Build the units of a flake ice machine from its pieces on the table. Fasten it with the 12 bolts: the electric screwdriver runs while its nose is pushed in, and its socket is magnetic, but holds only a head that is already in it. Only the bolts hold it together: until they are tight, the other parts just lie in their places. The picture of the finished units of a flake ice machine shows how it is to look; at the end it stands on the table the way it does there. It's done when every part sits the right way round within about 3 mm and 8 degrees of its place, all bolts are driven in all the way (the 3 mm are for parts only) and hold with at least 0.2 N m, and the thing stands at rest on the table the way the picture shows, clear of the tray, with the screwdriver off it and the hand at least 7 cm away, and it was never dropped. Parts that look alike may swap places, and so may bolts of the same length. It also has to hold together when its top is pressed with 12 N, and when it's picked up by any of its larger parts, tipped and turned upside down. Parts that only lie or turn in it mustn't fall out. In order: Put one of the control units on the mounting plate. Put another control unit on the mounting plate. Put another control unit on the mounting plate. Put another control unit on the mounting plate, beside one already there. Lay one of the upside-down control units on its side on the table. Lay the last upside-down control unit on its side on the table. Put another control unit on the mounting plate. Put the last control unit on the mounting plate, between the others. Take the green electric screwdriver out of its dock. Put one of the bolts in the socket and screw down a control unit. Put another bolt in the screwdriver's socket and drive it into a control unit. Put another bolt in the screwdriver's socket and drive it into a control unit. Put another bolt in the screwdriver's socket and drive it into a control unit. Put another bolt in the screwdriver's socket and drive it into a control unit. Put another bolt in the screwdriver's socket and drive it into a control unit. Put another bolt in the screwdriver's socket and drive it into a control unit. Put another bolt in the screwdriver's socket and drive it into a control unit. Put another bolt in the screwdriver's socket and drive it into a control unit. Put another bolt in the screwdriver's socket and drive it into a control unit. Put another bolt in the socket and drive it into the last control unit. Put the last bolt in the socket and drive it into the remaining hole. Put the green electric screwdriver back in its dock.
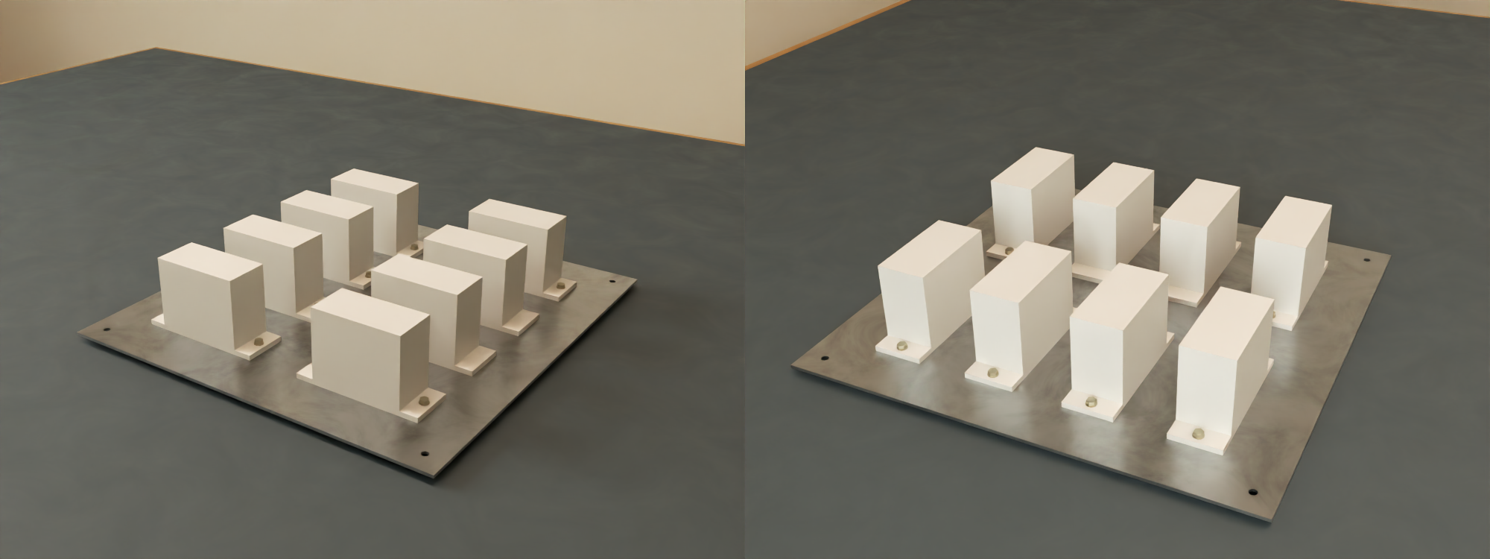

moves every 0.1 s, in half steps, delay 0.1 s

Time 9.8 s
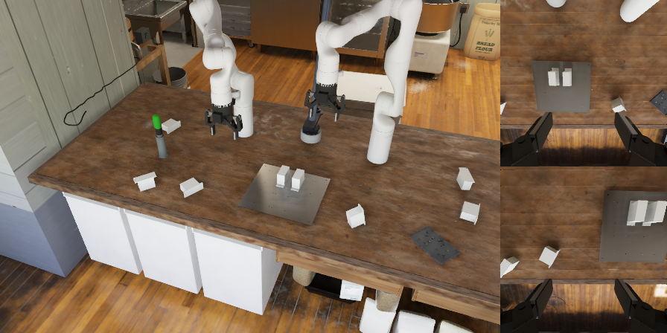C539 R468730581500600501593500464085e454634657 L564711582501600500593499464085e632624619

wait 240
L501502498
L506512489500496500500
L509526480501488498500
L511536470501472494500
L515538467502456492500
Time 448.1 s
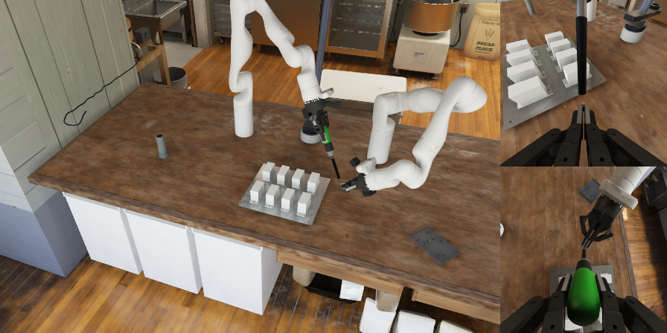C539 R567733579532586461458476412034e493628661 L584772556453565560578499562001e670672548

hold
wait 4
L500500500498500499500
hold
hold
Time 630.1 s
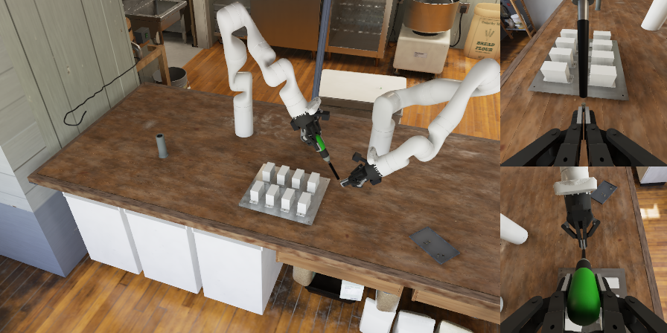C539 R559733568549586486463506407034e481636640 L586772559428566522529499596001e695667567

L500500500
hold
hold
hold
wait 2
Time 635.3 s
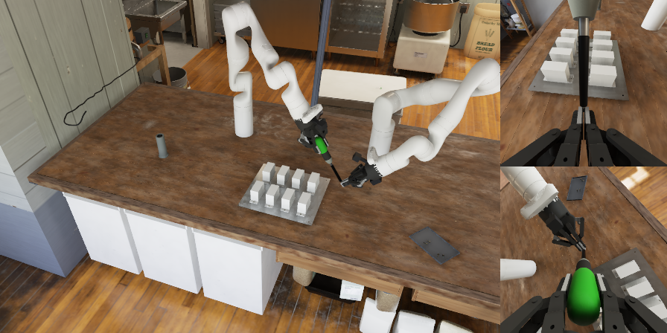C539 R562735568550585484425533442034e486635642 L586772559428566522529499596001e695667567

R500500500518532496500
R500500500518530496500
R500500500518530496500
R502500501518532496500
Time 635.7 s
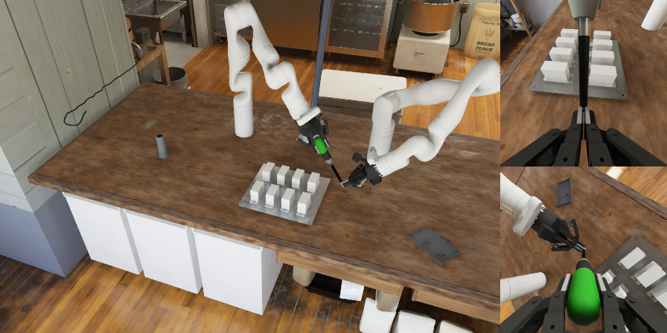C539 R562735568549586484416542465034e488635642 L586772559428566522529499596001e695667567

R500500500518532496500
R502500501518530496500
R500500500518530496500
R500500500518530496500
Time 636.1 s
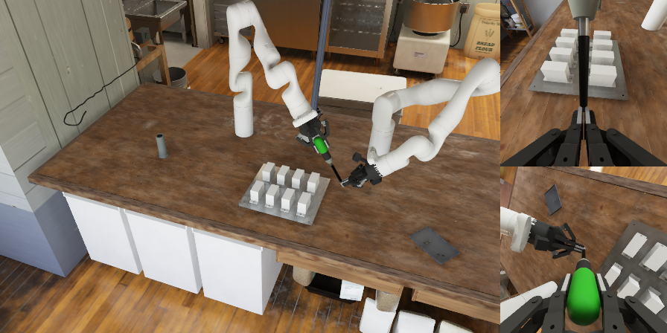C539 R563734567549586484413548491034e490635643 L586772559428566522529499596001e695667567

R502498501518530496500
R500500500518532496500
R500500500518532496500
R500500500518530496500
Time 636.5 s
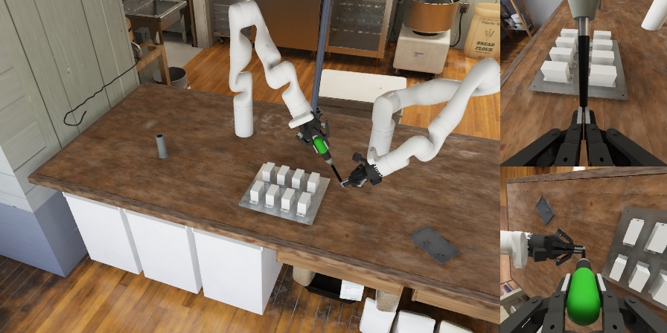C539 R563734567548586484415550517034e492634644 L586772559428566522529499596001e695667567

R500500500518530496500
R500500500513522498500
hold
hold
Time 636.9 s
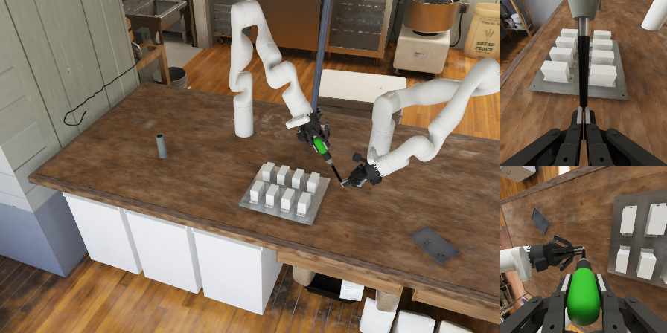C539 R563734567547586484421550534034e494634645 L586772559428566522529499596001e695667567

hold
hold
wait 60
L500500500500500500514
L500500500500500500505
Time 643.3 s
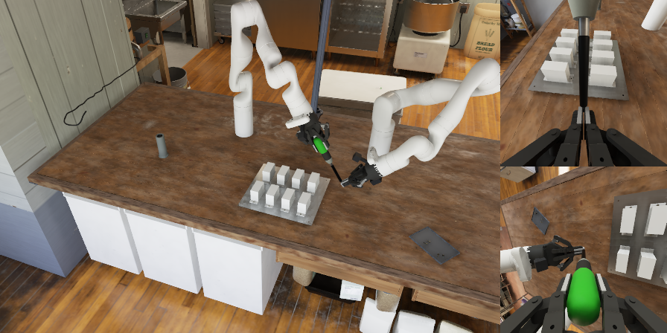C539 R563734567548586484420550534034e494634644 L586772559428566522529499596001e695667567

hold
hold
hold
hold
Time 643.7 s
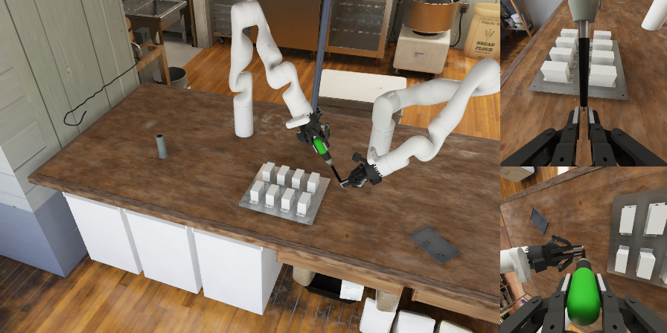C539 R563734567547587484420550534034e494634644 L586772559428566522529499596011e695667567

R500494500 L503500499
R491486500 L514500494
R482478500499496502500 L530500486
R480482496494484508500 L552500475503496499500
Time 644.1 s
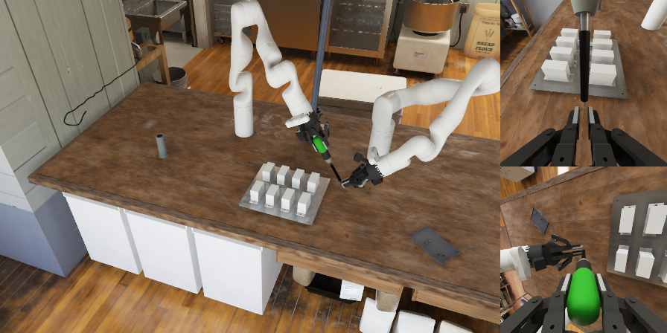C539 R562732567547587484420549533034e493634645 L589772558428566522528499596011e697667568

R487490495487468516500 L566502465509492496500
R491498495483454523500 L568506457520480488500
R492498494482448525500 L557508456532468478500
R492500494484446526500 L546508461536460474500
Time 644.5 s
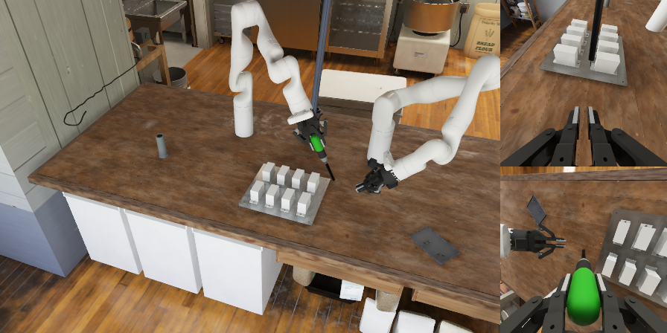C539 R558731566538592487408539503034e495635643 L602773549430569521514484598011e697663572

R492500494485446524500 L536508467537458472500
R492498494486444522500 L532508474535456473500
R489500492488444523500 L529504475534456475500
R491502495492442523500 L528504477531454476500
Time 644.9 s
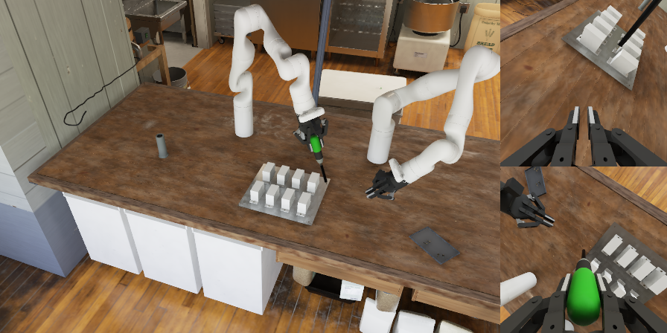C539 R556732565526596491410521462034e498638638 L609775543438576519479460589011e686655572

R496500495493442521500 L527504476529456475508
R492500494496442520500 L527506478528456477500
R494502494496442520500 L528506477526456477500
R493502496499442520500 L527506476526454477500
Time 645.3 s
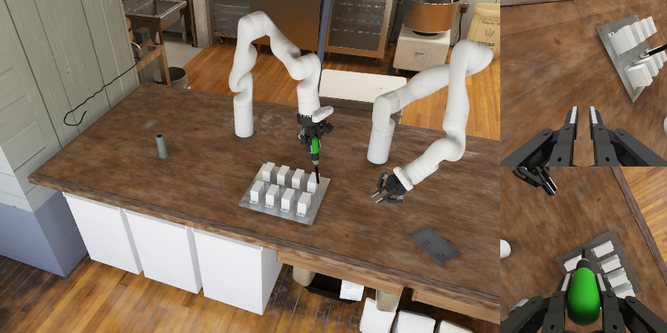C539 R553732564513599496432506427034e502643631 L615776538445582516445450567019e676649572

R493504496500446518500 L525504479525456479500
R490510493501454514500 L526504477523456478500
R490518493502466510500 L527504476520454479500
R489534492501482507500 L524504476519454481500
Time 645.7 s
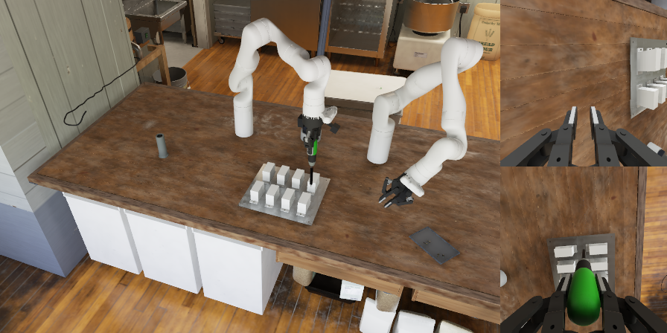C539 R551734563503600499459501409034e506648626 L621777533453587514420451536019e666646571

R490550493 L526504477519454481500
R494556494 L523504478518456480500
R496550495500500500500 L525502479518454480500
R498538499 L526504477515454481500
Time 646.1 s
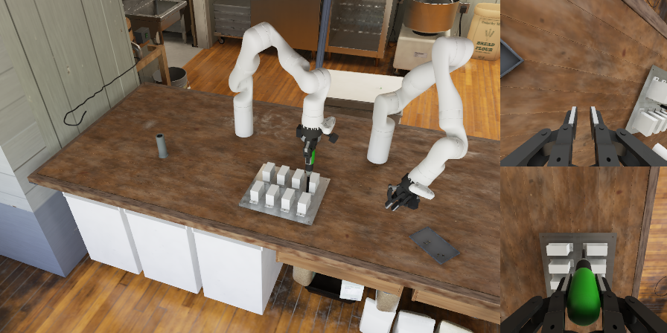C539 R549745562502600500462500408034e506650624 L626778528461591511408460500019e658644570

R500528500 L526504477514454482500
R501512498 L525504479514454482500
L526502480514452482500
L526502477511452483500
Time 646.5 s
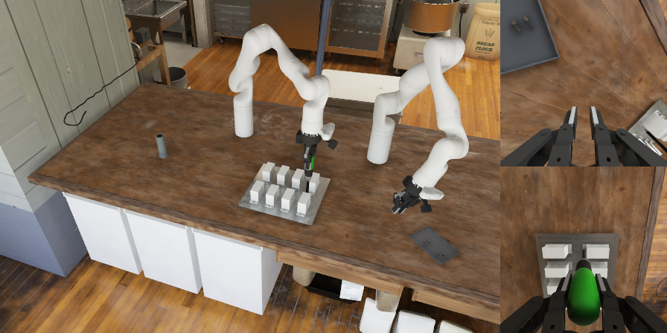C539 R549749561502600500462500408034e506651623 L632778524469595509410473465019e651644569

L527504478509452482500
L525504479509452482500
L525502479508452484500
L526502477508450484500
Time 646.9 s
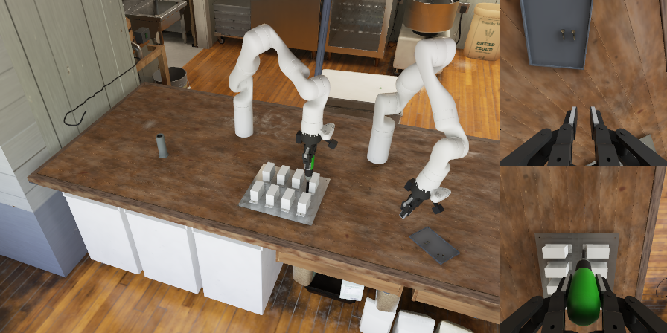C539 R549749562502600500462500408034e506651623 L637779519477597506426487434019e644644568

L527504478506450485500
L526504477504450484500
L528504477504450484500
L526504477503450486500
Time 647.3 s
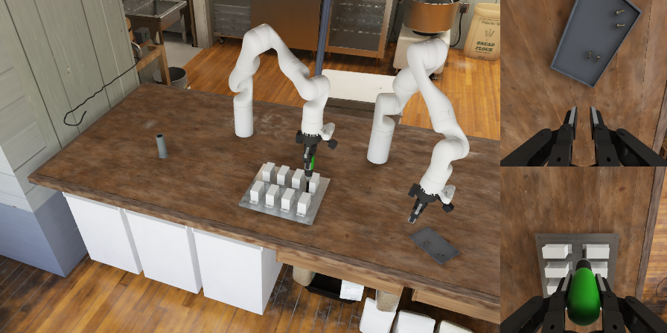C539 R549749562502600500462500408034e506651623 L643779515486599503454496411019e637646566

L527506478503450486500
L529506475501448485500
L531508471500448487500
L537512468498454487500
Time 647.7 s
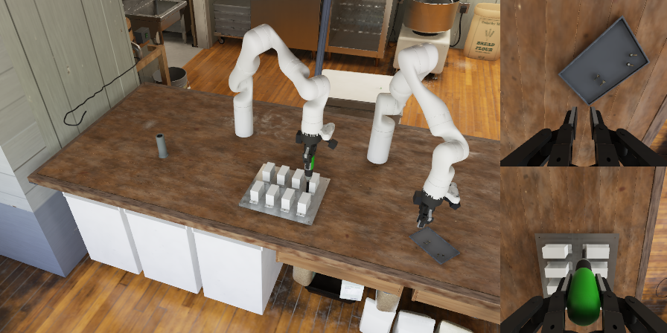C539 R549749562502600500462500408034e506651623 L649781510495600500490500401019e630649563

L538520466498462490500
L532530469498476495500
L526540477
L516538488
